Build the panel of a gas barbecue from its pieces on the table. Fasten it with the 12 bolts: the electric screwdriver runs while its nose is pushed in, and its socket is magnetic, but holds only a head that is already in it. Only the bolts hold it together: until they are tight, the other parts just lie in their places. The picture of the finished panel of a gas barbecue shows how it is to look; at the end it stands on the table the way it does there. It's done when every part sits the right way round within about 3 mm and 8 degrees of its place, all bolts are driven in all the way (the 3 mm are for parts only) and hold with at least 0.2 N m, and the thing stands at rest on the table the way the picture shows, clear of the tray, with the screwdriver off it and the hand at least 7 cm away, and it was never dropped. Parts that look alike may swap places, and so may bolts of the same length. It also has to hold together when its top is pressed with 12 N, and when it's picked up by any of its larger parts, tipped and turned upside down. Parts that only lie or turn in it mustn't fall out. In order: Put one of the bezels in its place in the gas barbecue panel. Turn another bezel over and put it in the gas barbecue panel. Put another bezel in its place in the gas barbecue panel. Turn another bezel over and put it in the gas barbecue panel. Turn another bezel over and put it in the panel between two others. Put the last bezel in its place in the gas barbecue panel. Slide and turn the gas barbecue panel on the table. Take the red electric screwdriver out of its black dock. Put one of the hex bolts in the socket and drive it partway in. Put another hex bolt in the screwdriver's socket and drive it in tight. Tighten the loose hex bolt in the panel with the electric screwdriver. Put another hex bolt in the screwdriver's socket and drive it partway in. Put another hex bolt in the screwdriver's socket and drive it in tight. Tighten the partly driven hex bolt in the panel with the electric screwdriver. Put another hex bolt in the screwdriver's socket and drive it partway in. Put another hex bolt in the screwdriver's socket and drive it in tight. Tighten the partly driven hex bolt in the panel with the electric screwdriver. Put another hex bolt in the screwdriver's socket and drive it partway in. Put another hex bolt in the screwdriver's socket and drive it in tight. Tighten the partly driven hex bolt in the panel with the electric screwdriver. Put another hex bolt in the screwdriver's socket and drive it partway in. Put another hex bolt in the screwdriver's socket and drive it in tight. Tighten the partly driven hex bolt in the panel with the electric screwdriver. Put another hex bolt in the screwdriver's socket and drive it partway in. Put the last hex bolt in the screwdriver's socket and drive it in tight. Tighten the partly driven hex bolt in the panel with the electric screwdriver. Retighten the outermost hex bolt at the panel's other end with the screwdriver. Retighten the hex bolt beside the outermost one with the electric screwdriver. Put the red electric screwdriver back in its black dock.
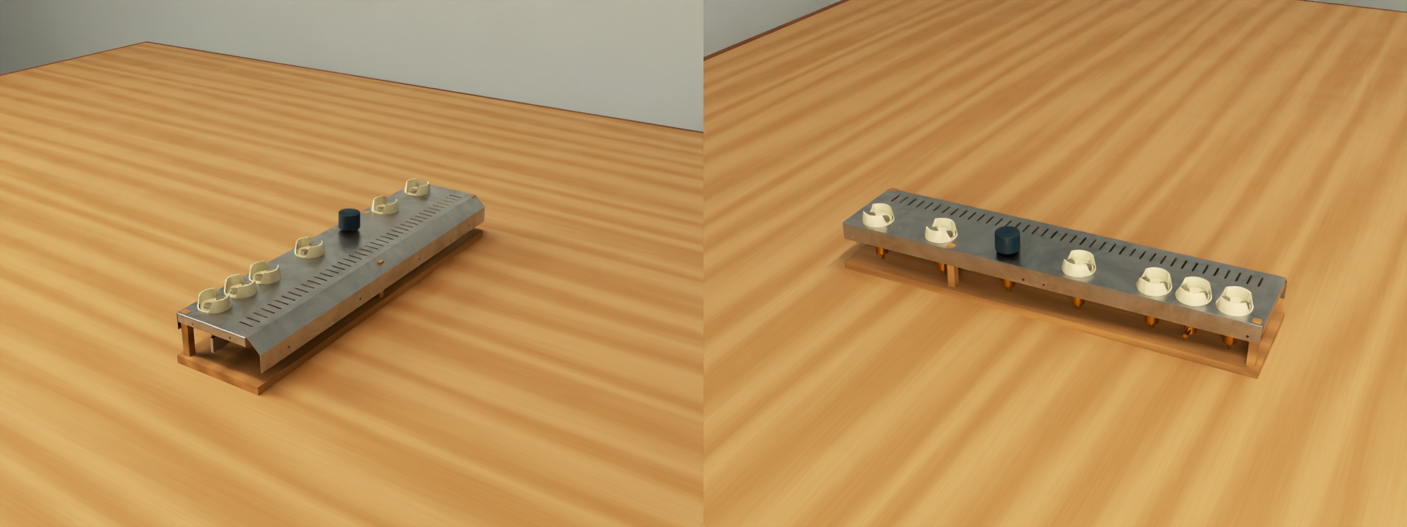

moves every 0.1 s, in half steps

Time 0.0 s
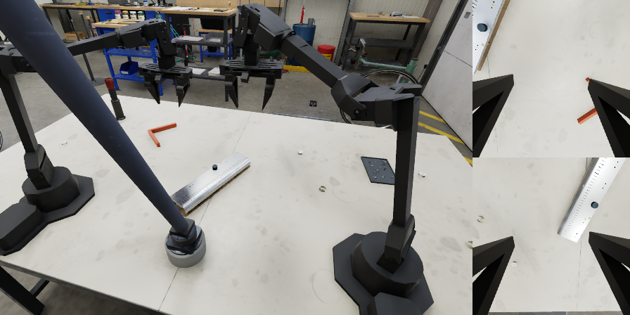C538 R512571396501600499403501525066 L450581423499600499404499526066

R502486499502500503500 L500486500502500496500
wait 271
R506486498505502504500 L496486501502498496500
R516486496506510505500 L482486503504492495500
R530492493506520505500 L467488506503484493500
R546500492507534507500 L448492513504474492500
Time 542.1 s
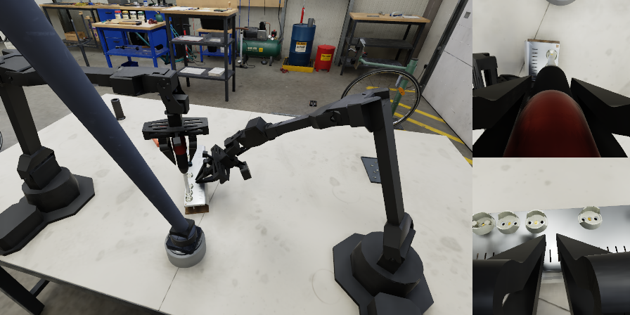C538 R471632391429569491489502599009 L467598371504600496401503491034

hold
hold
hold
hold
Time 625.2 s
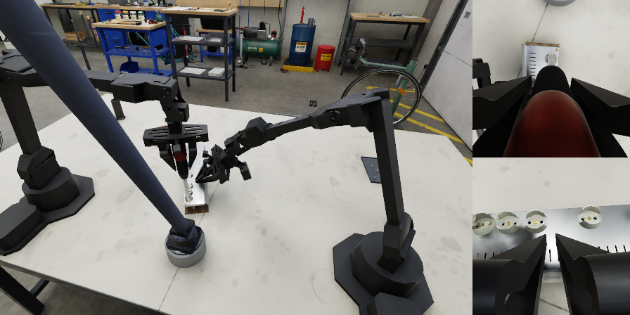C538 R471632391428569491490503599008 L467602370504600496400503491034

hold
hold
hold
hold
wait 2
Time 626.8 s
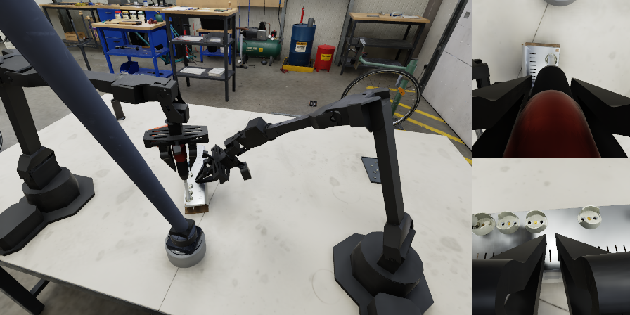C538 R471632391428569491490503599008 L467603370504600496400504491034

hold
hold
hold
hold
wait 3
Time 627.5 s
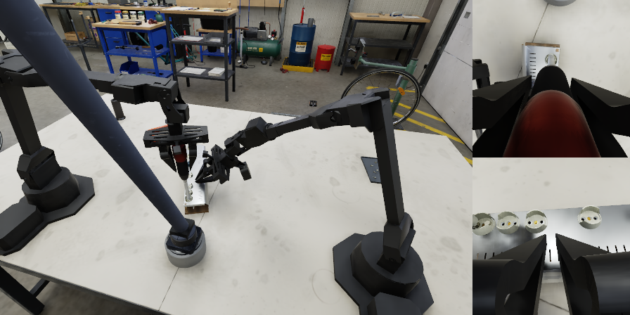C538 R471632391428569491490503599008 L467603370504600496400504491034

hold
hold
hold
hold
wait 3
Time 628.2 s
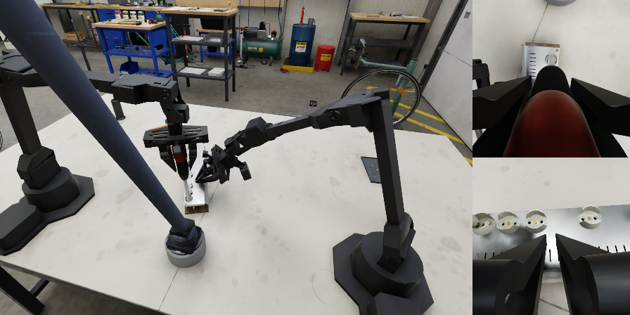C538 R471632391428569491490503599008 L467603370504600496400504491034

hold
hold
hold
hold
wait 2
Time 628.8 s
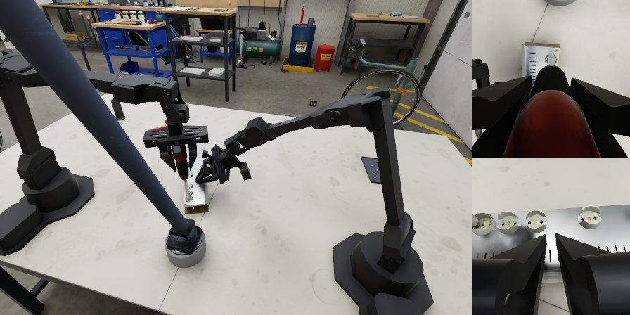C538 R471632391428569491490503599008 L467603370504600496400504491034

hold
hold
hold
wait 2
L503480500
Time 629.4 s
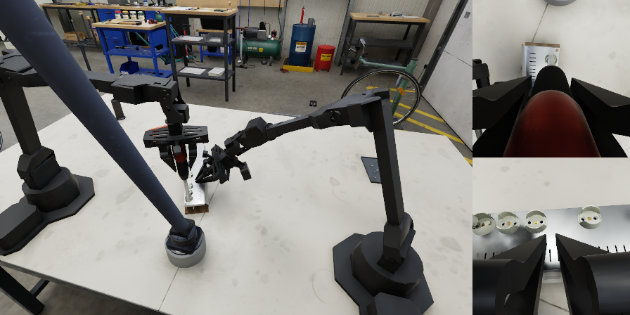C538 R471632391428569491490503599008 L467603370504600496400504491034

L507476503499500496500
L508472501
L508468497
L506472495
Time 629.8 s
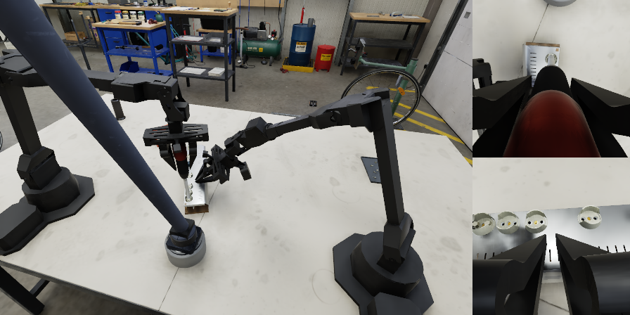C538 R471632391428569491490503599008 L467601370504600496400503491034

L506476495499500496500
hold
hold
hold
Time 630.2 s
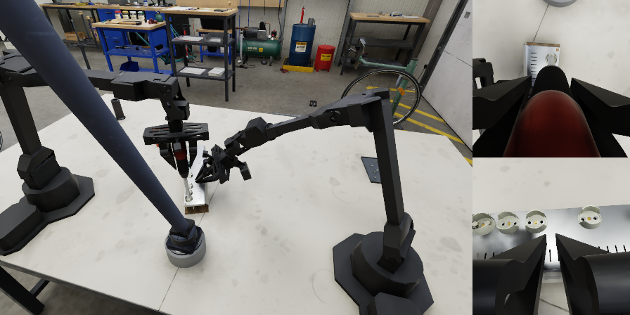C538 R471632391428569491490503599008 L467601370504600496400503491034

hold
hold
hold
hold
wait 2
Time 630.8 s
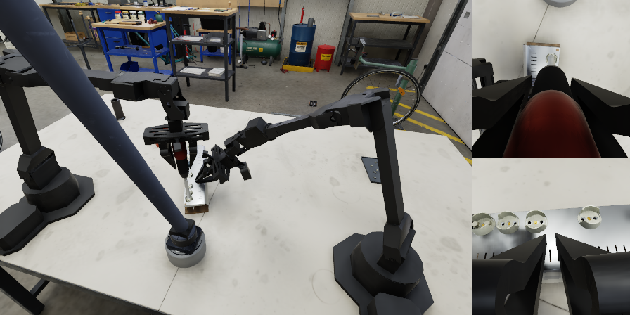C538 R471632391428569491490503599008 L467601370504600496400503491034

hold
hold
hold
hold
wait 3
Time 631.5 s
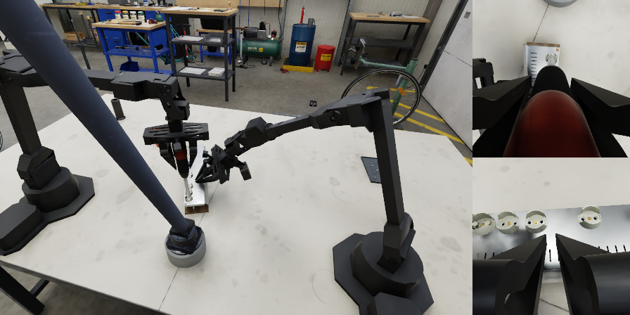C538 R471632391428569491490503599008 L467601370504600496400503491034

hold
hold
hold
hold
hold
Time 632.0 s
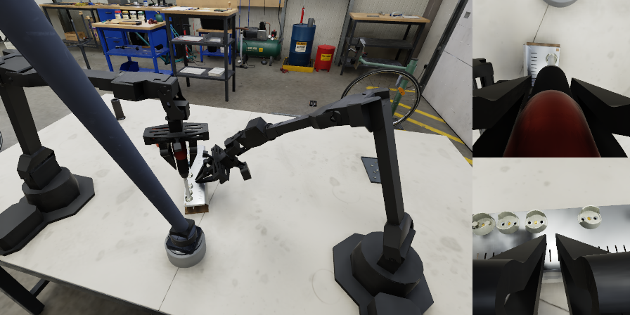C538 R471632391428569491490503599008 L467601370504600496400503491034

hold
hold
hold
hold
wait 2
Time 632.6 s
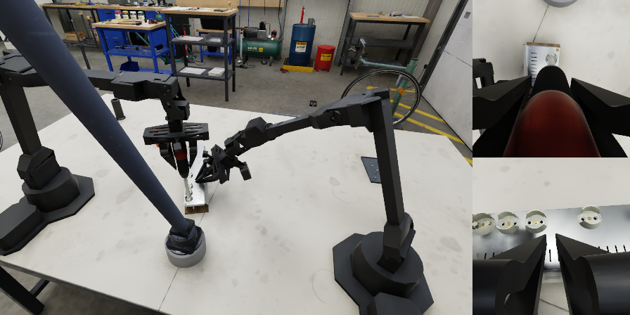C538 R471632391428569491490503599008 L467601370504600496400503491034

hold
hold
L503484498
L500486500
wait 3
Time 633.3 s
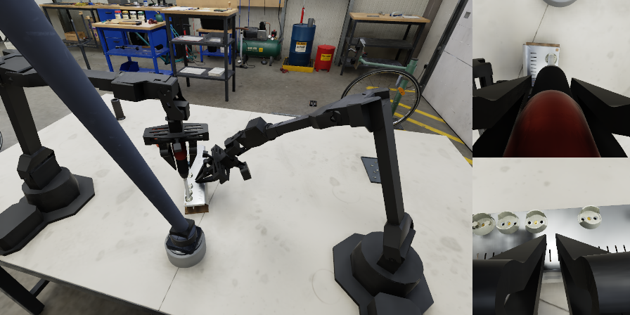C538 R471632391428569491490503599008 L467601370503600496400503491034

L500484500
hold
hold
hold
hold
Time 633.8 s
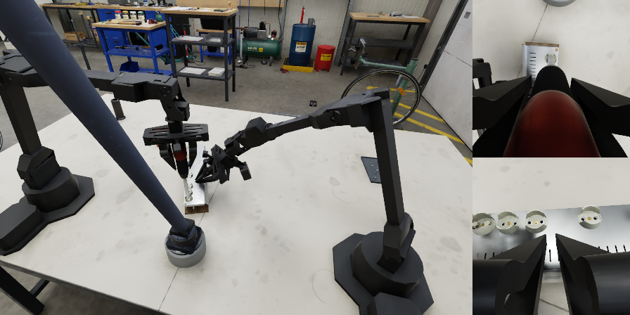C538 R471632391428569491490503599008 L467601370503600496400503491034

hold
hold
hold
hold
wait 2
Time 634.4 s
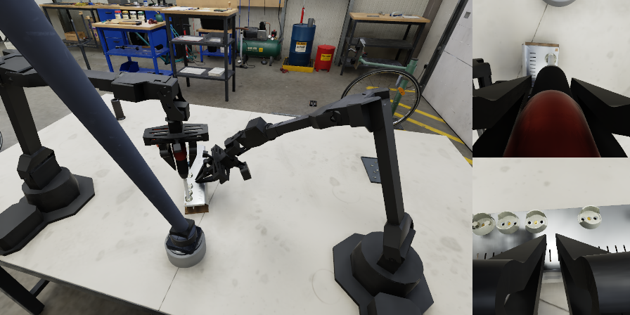C538 R471632391428569491490503599008 L467601370503600496400503491034

hold
hold
hold
hold
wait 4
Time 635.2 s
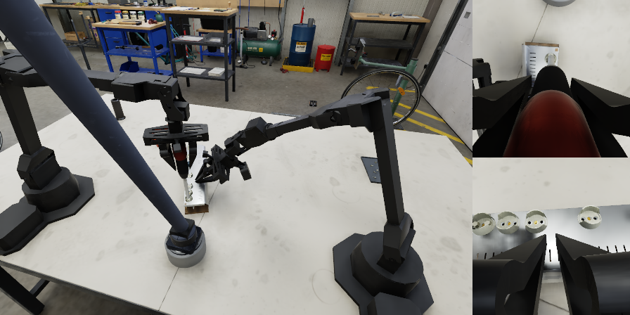C538 R471632391428569491490503599008 L467601370503600496400503491034

hold
hold
hold
hold
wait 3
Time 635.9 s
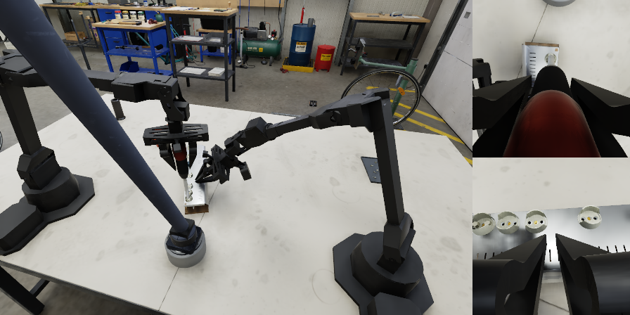C538 R471632391428569491490503599008 L467601370503600496400503491034

L503488500
L503496500
L503498500
hold
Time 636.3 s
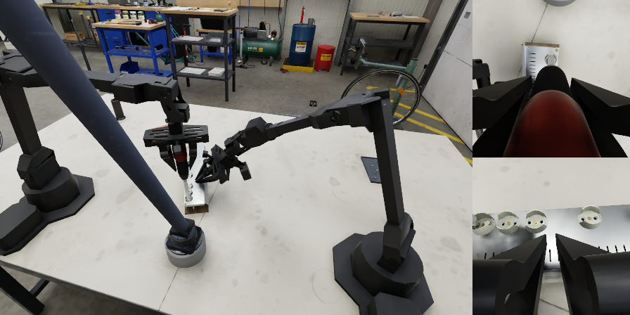C538 R471632391428569491490503599008 L467602370503600496400503491034

hold
hold
hold
hold
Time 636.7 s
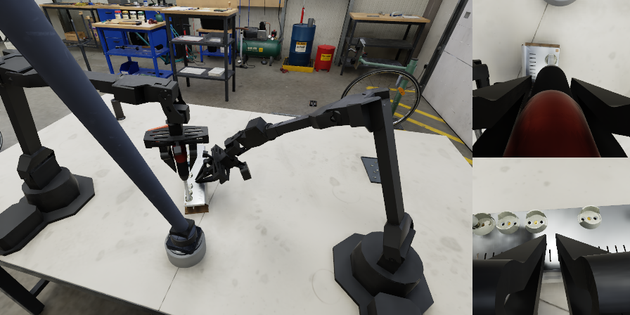C538 R471632391428569491490503599008 L467603370504600496400503491034

hold
hold
hold
hold
hold
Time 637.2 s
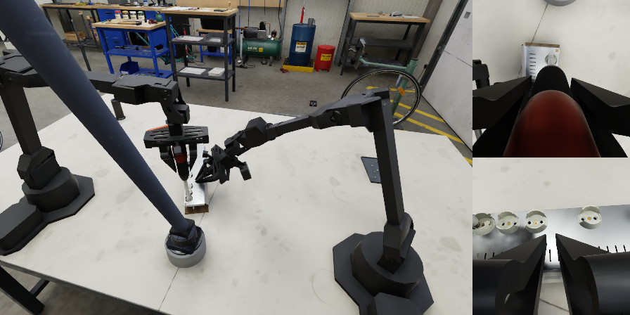C538 R471632391428569491490503599008 L467603370504600496400503491034

hold
hold
hold
hold
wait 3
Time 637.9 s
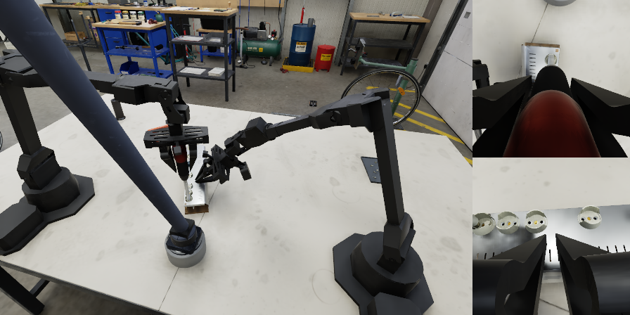C538 R471632391428569491490503599008 L467603370504600496400503491034

hold
hold
hold
hold
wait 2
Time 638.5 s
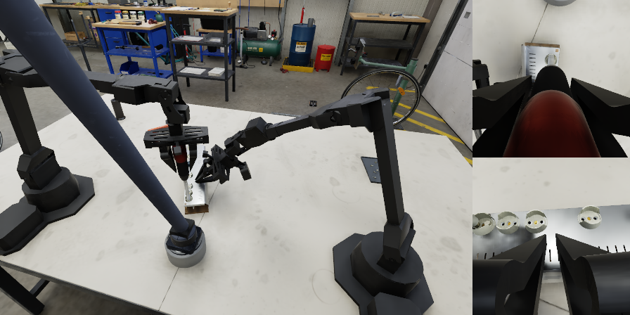C538 R471632391428569491490503599008 L467603370504600496400503491034

hold
hold
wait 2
L502486499
L502490496
